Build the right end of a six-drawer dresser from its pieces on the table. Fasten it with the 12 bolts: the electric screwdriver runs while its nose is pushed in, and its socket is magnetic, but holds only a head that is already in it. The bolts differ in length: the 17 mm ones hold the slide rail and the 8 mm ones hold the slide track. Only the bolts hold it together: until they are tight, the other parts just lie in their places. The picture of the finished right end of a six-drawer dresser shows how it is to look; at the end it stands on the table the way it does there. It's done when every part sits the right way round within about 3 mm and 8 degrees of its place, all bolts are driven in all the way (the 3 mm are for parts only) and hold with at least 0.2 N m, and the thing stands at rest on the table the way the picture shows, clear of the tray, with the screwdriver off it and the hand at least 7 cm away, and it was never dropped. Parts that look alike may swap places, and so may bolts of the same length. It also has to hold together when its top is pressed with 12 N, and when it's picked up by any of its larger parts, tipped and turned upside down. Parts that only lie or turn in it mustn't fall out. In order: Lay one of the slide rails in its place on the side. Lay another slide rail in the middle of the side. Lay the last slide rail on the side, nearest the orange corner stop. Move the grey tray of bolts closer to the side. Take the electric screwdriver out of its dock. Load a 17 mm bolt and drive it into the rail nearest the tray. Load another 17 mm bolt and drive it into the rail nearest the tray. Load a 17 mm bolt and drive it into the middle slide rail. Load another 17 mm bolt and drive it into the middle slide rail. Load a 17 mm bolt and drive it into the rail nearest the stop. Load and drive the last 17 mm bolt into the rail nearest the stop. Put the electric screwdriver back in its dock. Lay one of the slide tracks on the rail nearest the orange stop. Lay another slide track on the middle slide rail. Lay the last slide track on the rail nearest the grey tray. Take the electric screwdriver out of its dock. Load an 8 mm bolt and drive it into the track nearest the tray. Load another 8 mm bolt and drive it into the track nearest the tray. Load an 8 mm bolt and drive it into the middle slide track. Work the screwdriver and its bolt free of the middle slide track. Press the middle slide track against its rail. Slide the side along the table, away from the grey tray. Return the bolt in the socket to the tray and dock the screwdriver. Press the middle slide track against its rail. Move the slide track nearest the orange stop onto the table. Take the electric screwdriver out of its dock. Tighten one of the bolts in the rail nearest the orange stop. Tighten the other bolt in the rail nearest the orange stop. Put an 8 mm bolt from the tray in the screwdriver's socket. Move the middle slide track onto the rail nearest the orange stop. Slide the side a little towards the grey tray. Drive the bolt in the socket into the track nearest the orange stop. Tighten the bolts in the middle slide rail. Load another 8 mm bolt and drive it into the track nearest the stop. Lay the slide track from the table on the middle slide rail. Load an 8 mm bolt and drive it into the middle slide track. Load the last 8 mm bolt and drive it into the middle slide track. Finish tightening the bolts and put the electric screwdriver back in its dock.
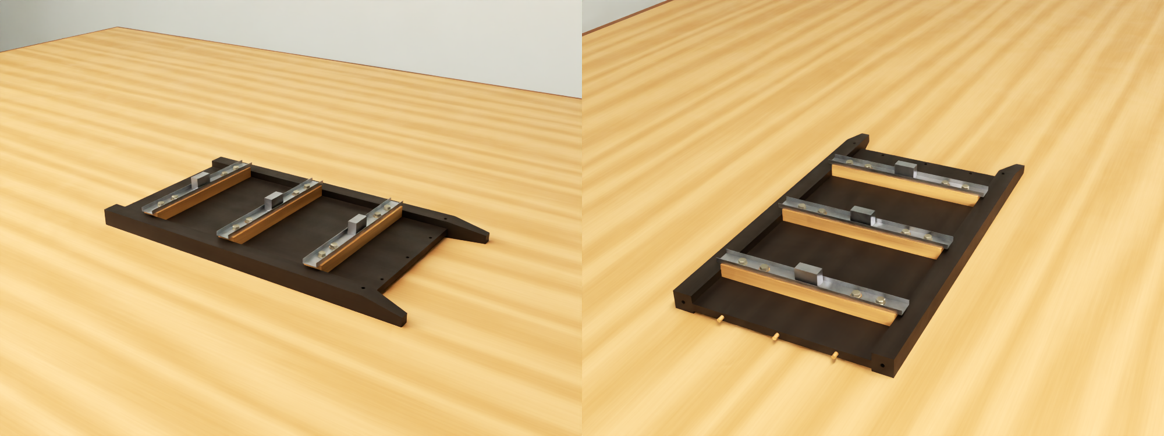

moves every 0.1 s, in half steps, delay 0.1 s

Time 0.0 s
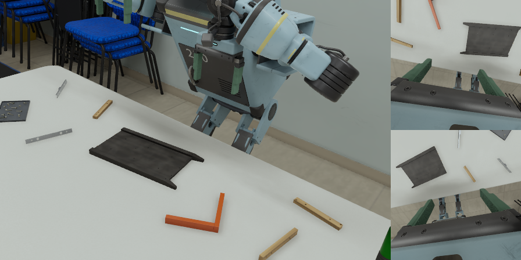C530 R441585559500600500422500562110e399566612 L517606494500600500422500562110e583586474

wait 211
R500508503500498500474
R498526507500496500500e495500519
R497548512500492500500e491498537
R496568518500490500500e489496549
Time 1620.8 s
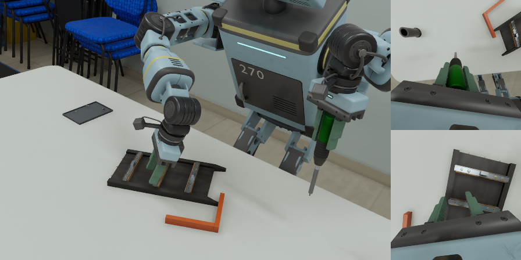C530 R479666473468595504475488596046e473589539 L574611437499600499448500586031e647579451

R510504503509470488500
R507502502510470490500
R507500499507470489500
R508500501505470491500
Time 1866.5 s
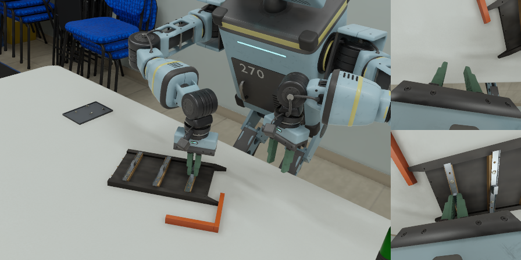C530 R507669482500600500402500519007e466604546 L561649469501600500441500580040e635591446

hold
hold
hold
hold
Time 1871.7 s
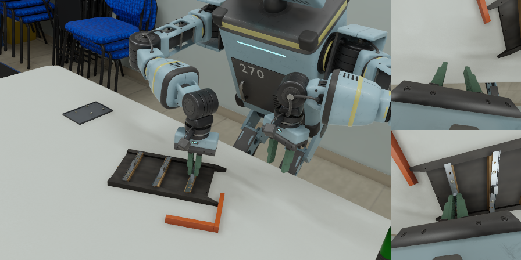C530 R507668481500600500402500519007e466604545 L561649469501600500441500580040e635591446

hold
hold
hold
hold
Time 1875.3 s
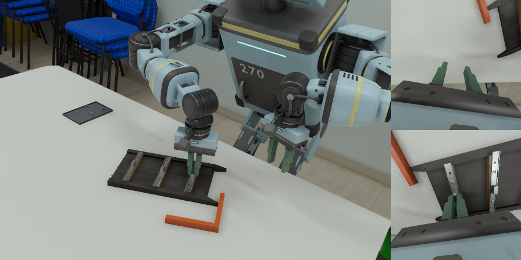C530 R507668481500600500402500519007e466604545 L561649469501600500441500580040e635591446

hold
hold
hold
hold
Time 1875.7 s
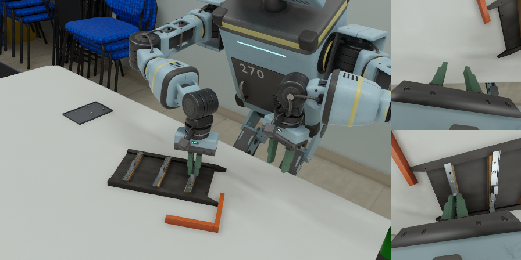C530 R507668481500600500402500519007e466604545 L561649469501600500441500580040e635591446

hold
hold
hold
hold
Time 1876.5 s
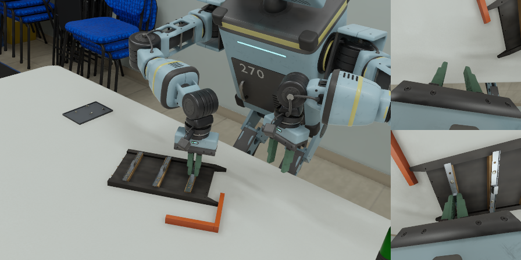C530 R507668481500600500402500519007e466604545 L561649469501600500441500580040e635591446

R500498500
R500496500
hold
hold
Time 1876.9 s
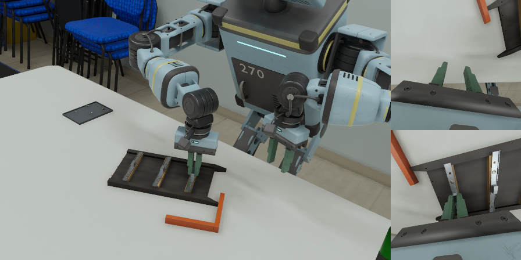C530 R508668481500600500402500519007e466604545 L561649469501600500441500580040e635591446

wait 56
R500498500
R500496500
R500492500
R500486500
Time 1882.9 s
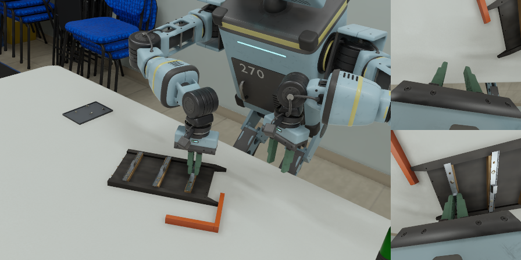C530 R507667481500600500402500519007e466604546 L561649469501600500441500580040e635591446

R500478500
R500474500
R500470503
R495460509
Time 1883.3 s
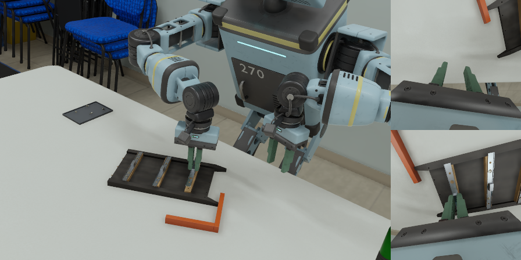C530 R507663481500600500402500519007e466602546 L561649469501600500441500580040e635591446

R485460522
R467480546
R454498564e446492555
R449504571
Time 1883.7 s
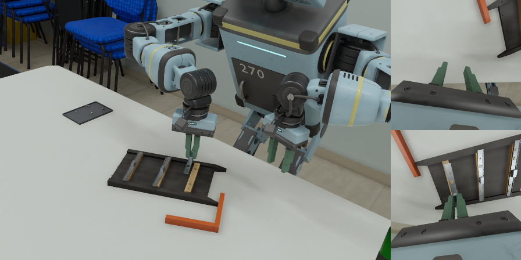C530 R504656487500600500402500519007e461598550 L561649469501600500441500580040e635591446

R448502569
R446502568
R446506568
R449508568
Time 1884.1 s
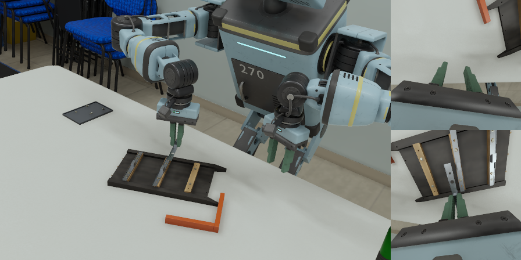C530 R492657501500600500402500519007e449598565 L561649469501600500441500580040e635591446

R449508568
R449504568
R451502567e475492578
R448504566
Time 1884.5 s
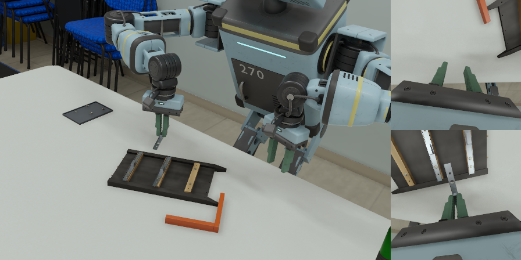C530 R481658516500600500402500519007e441598582 L561649469501600500441500580040e635591446

R446506568
R446508570
R446506568
R450512562
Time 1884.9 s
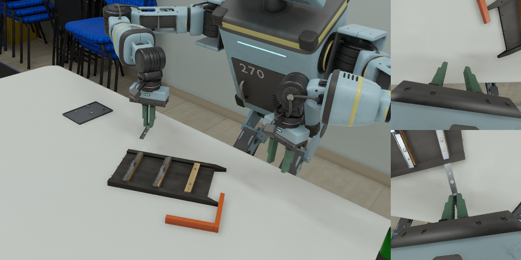C530 R470659531500600500402500519007e438598600 L561649469501600501441500580040e635591446

R458522553
R473534537
R486540521
R496544508
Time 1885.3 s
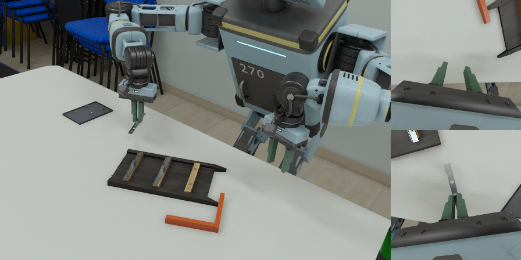C530 R461664542500600500402500519007e438599615 L561649469501600500441500580040e635591446

R498536501e499508496
R500520500 Le500496500
hold
hold
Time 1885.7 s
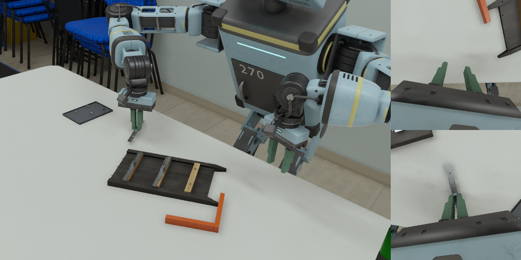C530 R461671543500600501402500519007e438601615 L561649469501600501441500580040e635591446

hold
hold
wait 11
R500502500
R500506500
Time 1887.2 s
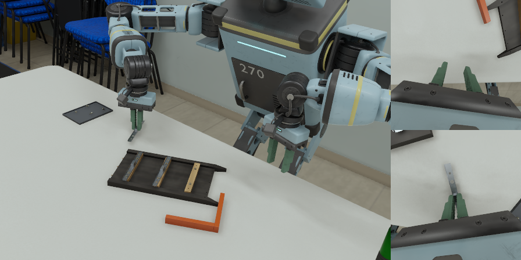C530 R461671543500600500402500519007e438601615 L561649469501600500441500580040e635590446

R500508500
R500510500
R500512500
R500512500
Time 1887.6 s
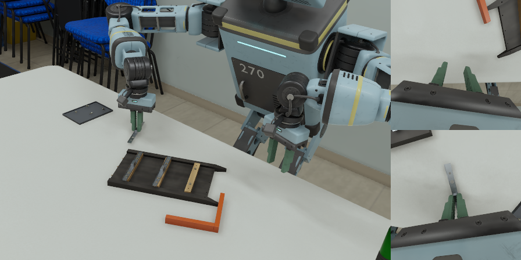C530 R461673543500600500402500519007e438601615 L561649469501600500441500580040e635590446

R500510500
R500500500
hold
hold
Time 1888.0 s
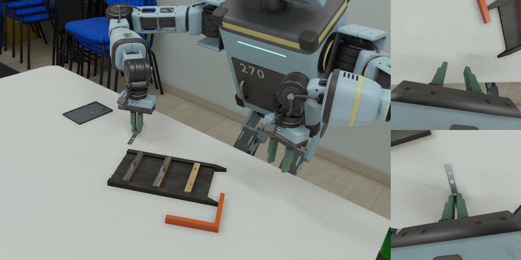C530 R461674543500600500402500519007e438602615 L561649469501600500441500580040e635590446

hold
hold
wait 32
R500500500500500500515
hold
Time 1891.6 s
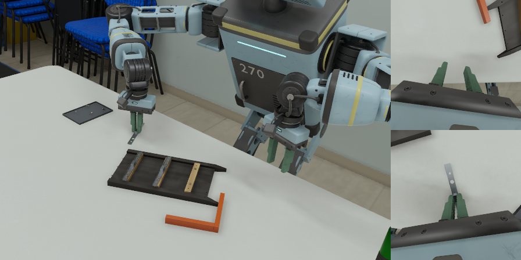C530 R461674543500600500402500519008e438602615 L561649469501600500441500580040e635590446

R500502500
hold
hold
hold
R500488500
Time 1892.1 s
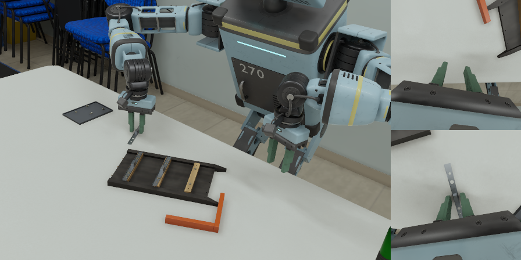C530 R461674543500600500402500519022e438602615 L561649469501600500441500580040e635590446

R500470500
R500452500
R500438500
R500436500
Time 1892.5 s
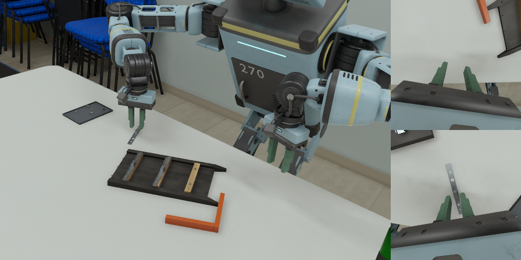C530 R461668543500600500402500519022e438600615 L561649469501600500441500580040e635590446

R499446498
R499464498
R499482498
hold
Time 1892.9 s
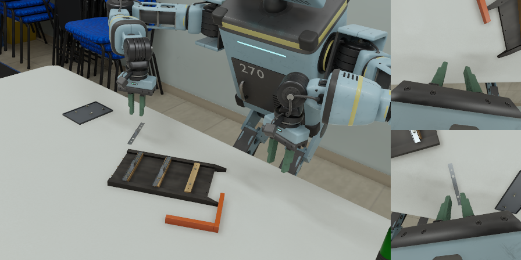C530 R461657543500600500402500519022e438596616 L561649469501600500441500580040e635590446

hold
hold
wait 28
L500498497500500500530
L506490485
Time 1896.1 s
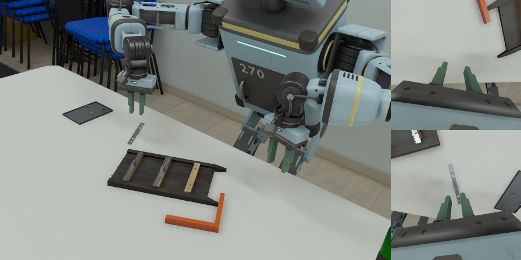C530 R460656543500600500402500519022e438596616 L561649469501600500441500580040e635590446

L514478469500502500500
L520464448
L524454430500504500500
L531450420500504500500
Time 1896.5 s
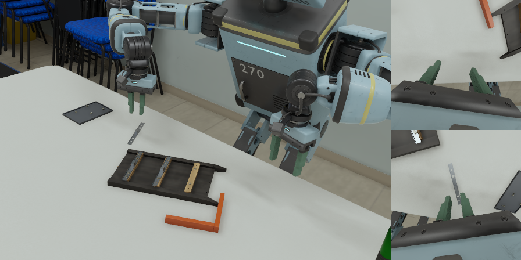C530 R460656543500600500402500519022e438596616 L565643460501600500442500581070e639589448

L533448416500504500500
L534448417500504500500
L535446419e523482510
L535446419497504500500
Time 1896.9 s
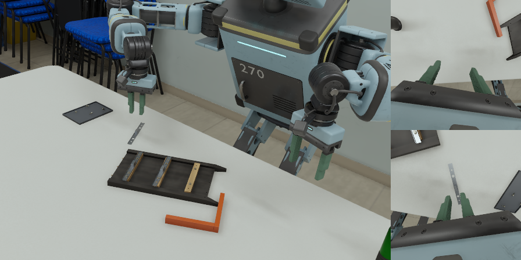C530 R460656543500600500402500519022e438596616 L572632442500600501444499583070e647587450

L533446418497504500500
L533452416499504498500
L532454411
L535462406500502500500
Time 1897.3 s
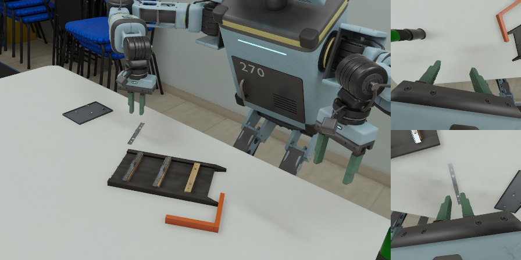C530 R460656543500600500402500519022e438595616 L579621424500600500447500585070e649584451

L539470403
L543482405497502500500e485488497
L547494407
L546500410
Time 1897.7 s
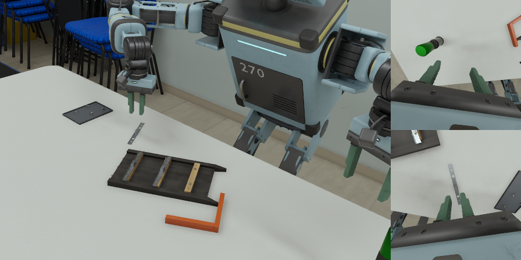C530 R460656543500600500402500519022e438595616 L588615404500600501448499585070e646582450

L540500412
L530504428
R500502500 L520504451
L510502474
